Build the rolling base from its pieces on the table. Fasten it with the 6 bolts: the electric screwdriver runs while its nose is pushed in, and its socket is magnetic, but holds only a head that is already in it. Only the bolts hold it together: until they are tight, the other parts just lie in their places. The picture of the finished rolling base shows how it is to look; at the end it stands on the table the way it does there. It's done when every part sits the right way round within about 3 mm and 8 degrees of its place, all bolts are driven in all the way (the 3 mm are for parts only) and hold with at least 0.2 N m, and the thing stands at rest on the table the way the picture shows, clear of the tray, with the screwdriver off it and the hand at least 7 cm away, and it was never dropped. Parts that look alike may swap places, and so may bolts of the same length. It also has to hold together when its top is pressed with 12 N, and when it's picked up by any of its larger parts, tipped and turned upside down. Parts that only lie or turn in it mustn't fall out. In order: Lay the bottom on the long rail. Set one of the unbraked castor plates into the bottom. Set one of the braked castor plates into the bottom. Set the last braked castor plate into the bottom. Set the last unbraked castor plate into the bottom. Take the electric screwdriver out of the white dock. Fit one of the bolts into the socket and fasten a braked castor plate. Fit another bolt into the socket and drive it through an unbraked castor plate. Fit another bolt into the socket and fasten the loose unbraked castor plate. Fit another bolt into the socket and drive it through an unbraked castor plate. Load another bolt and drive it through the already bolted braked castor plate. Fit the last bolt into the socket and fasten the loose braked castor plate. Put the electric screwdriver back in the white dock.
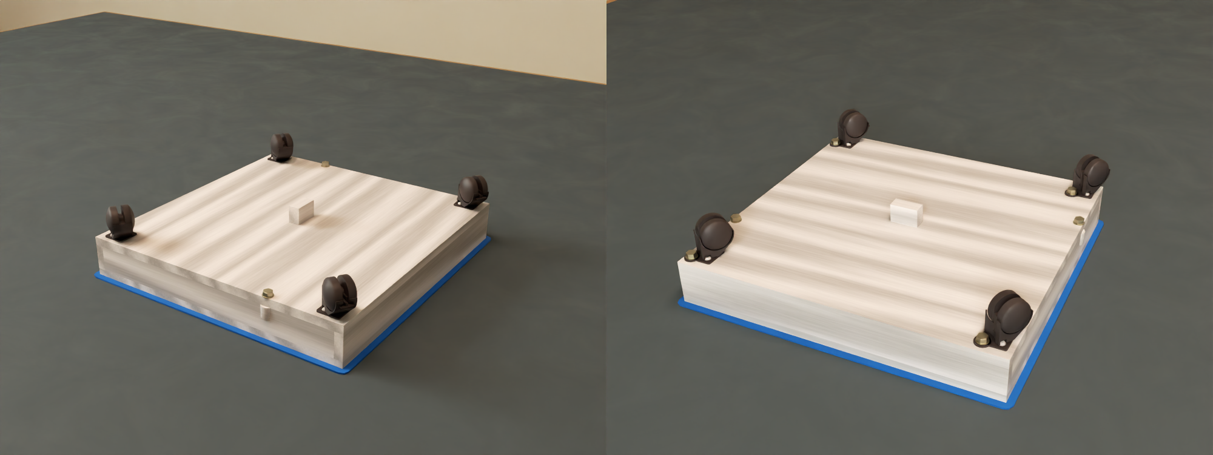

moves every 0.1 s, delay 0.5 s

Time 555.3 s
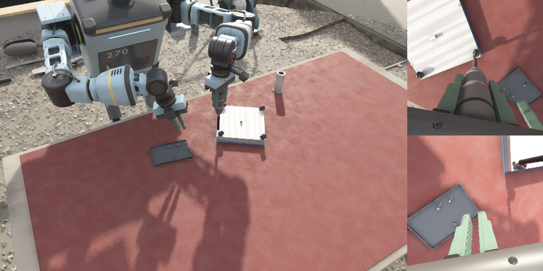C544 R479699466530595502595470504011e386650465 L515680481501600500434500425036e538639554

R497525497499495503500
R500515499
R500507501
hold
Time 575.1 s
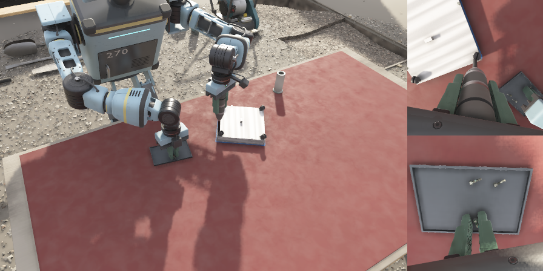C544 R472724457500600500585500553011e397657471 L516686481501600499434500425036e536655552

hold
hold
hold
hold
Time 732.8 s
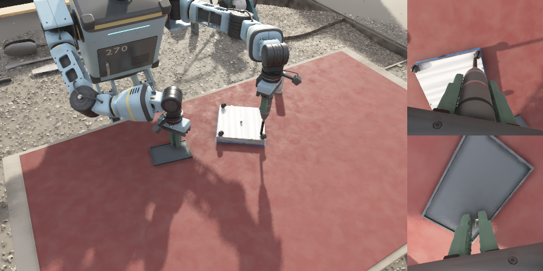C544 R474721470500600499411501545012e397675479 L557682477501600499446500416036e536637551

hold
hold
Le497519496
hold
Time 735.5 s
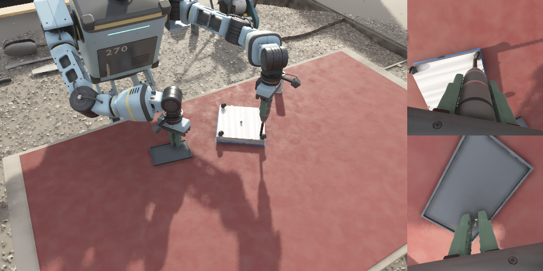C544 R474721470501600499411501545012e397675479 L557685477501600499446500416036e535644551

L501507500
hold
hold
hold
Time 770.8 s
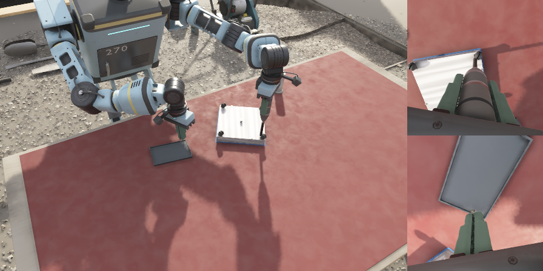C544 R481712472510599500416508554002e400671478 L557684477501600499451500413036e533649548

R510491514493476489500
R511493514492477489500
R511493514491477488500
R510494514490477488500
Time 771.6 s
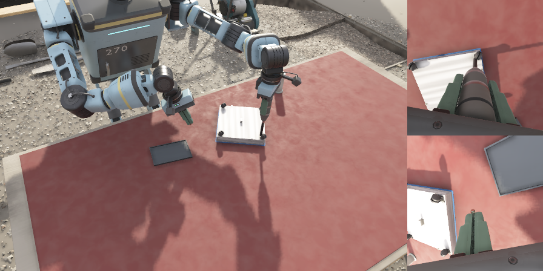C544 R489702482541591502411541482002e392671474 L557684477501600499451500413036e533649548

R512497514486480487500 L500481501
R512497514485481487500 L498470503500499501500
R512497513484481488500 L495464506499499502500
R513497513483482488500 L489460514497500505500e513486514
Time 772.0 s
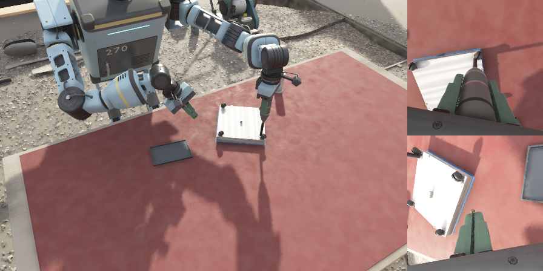C544 R493699489556583504431549447002e389673474 L557684477501600499451500413036e533649548

R513497513483483487500 L482461523496500507500e523486529
R514497514482483487500 L476466534495500509500e529489541
R514497513481484488500 L470472540495500510500e528492548
R515498512481485487500 L467479543495500510500e526493551
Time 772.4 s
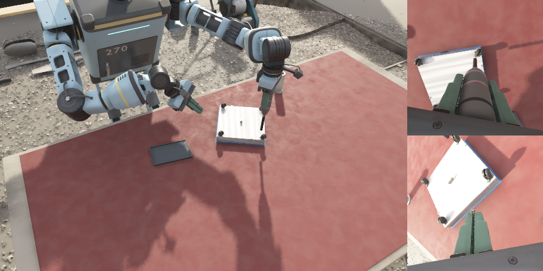C544 R498698495568573504459543419002e388675474 L556675478500600499452499412036e533646548

R515500511481486487500 L466485543496500510500e522492551
R518500510481487488500e508501504 L468491541497500510500e517490550
R522497510482489489500 L471495536497500508500e512491545
R522498508489493493500e516496508 L478503524498500505500
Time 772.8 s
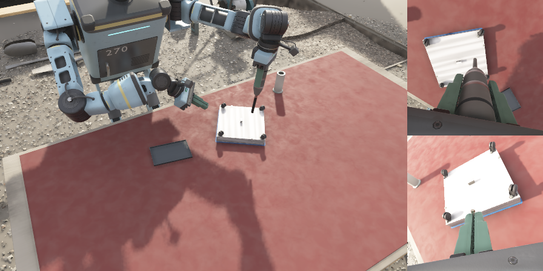C544 R504697500579561505489523403002e388676474 L548660489490599492453489413036e541641559

R519502505496498498500 L486512512
R512497501 L494507503
R503502500 L498505501
L499499500500500501500
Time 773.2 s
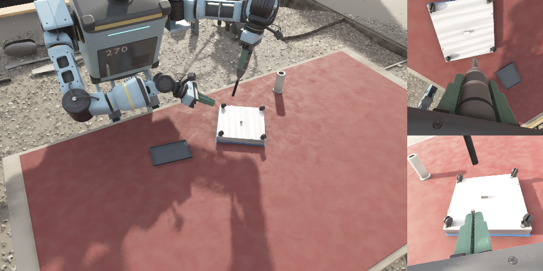C544 R512696505588547506511494401002e390677476 L535654507478597486455477414036e551637580

hold
hold
hold
R500500500
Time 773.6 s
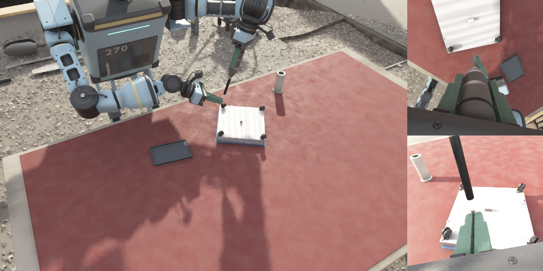C544 R518697506589545507514487402002e396675479 L530658511475596485455475414036e553637589

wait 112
R500499500
R500497500
R501494501
R502493501
R502493501
R501493501
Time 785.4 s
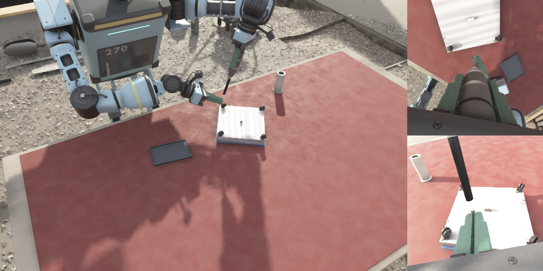C544 R518697506589545507514487402002e396676479 L529658511474595485456475414036e553637589

R501494501
R501496501
hold
R500498501
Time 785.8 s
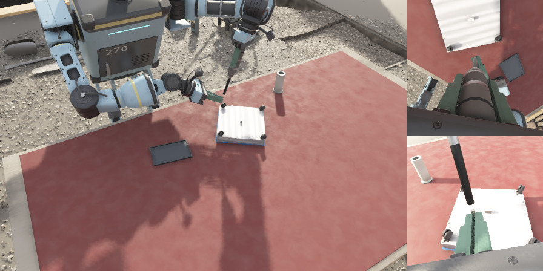C544 R519695507589545507514487402002e397675478 L529658511474596485456475414036e553637589

R500497500
R501496501
R502495501
R502494501
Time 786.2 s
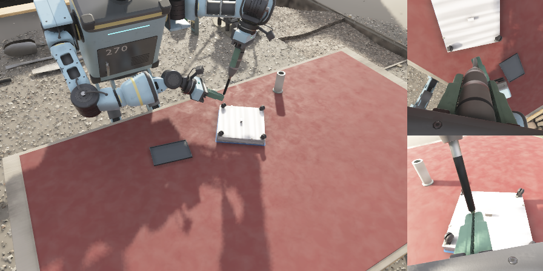C544 R519692507589545507514487402002e397673478 L529658511474595485456475414036e553637589

R502493501
R502493501
L499502500
hold
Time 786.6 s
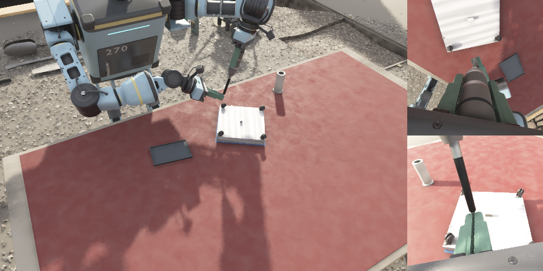C544 R519692507589545506514487402002e398673478 L529657511474595485456475414036e553637589

hold
R500499501
R499502500
R499502500
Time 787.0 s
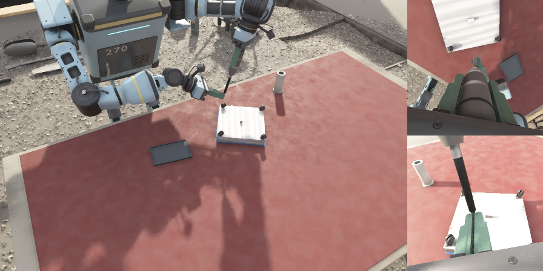C544 R520691507589546506514487402001e399672478 L530657512475596485456475414036e553637589

hold
hold
hold
Re499552533
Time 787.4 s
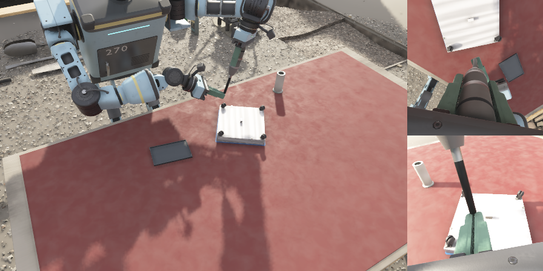C544 R520690507589546506514487402002e399672478 L530657512474596485456475414036e553637589

hold
hold
hold
hold
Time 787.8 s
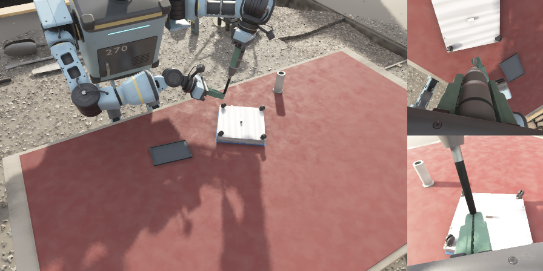C544 R520691507589545507514487402001e398673478 L530657512474596485456475414036e553637589

hold
hold
hold
hold
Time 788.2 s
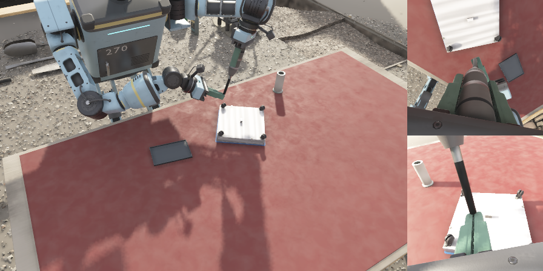C544 R520691507589545506513487402001e398685487 L529657511474595485456474414036e553637589

hold
hold
hold
hold
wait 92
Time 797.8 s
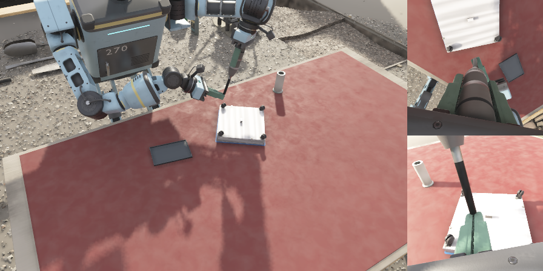C544 R520691507589545506513487402001e398686487 L529658511474595485456474414036e553637589

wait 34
R500500500500500500514
R500500500500500500512
hold
hold
R496500500
R488499499
R479499496 L503499501
R471499492500500501500 L512499504500500499500
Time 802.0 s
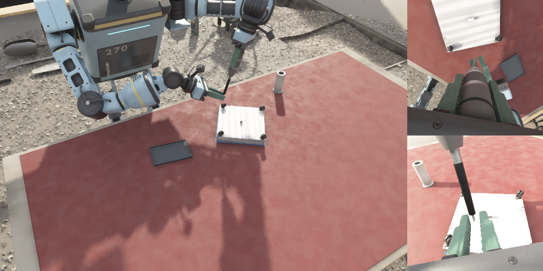C544 R520691507589545506513487402015e398686487 L529658511474596485456475414036e553637589

R464500486500500503500 L522500508502500496500
R459502480499500507500 L533500511503500493500
R455503476499500511500e466485476 L540503513505500491500
R454503474499499512500 L544510514505499491500
R454504473499499513500 L543519513505499490500
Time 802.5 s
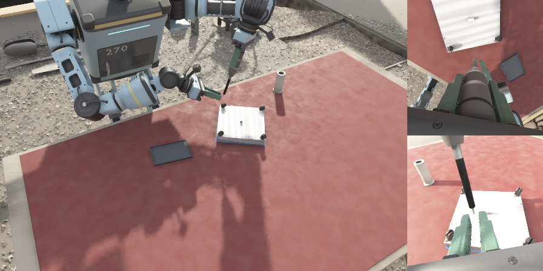C544 R515691506589545506513487402013e394687485 L530658512474595485456475414036e553637589

R454504472499500513500 L537528512506500489500
R454504471499500513500 L527533509506500490500
R454504470499500513500 L517532505504500493500
R454504470499500513500 L509527502502500496500
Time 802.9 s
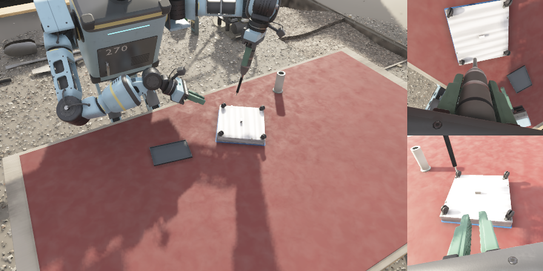C544 R498691499585553505514488402013e380685477 L543659516483598490454483413036e554637592

R454504470499500513500 L503520501501500498500
R454503470499500513500e469480494 L500513501
R454503470499500513500
R454503470499500512500 L500501500
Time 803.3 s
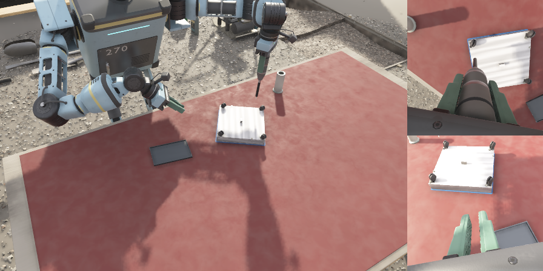C544 R478693487574568505516489402013e365678470 L559670521497600498453497412036e554639595

R455504470499500512500
R454504470499500513500
R454504471499500513500
R455502471499500512500
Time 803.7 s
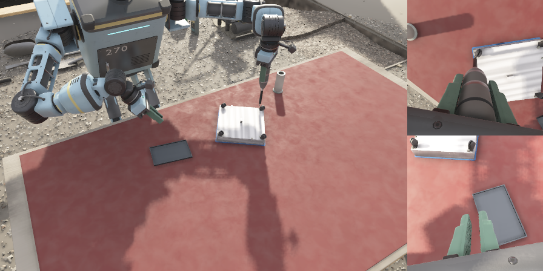C544 R458695475560580503518491402013e351670467 L561680521501600500453500412036e554643596

R456502472499500511500
R460502474499500510500
R469501479
R479500486500500503500
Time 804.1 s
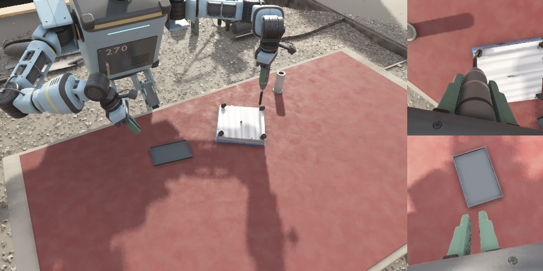C544 R438696462544590502520493402013e340664467 L561680521501600500453500412036e554643596

R490500494
hold
hold
R500500500
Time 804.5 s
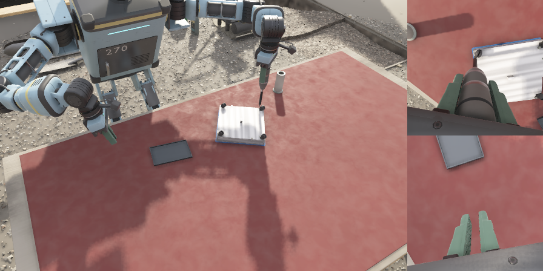C544 R419697450529596501520495402013e331659469 L561680521501600500453500412036e554643596

hold
hold
hold
hold
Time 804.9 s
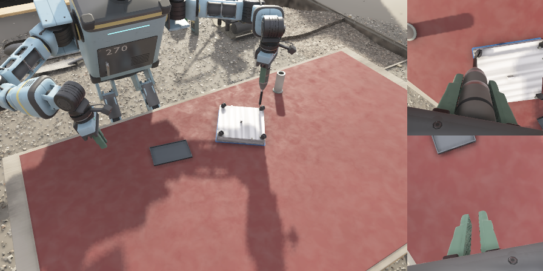C544 R414697447527596501521495402013e328658470 L561680521501600500453500412036e554643596

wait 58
L500499500
L500501499
L501503498
L501504499
L500504500
L499503500
L500502500
L500501500
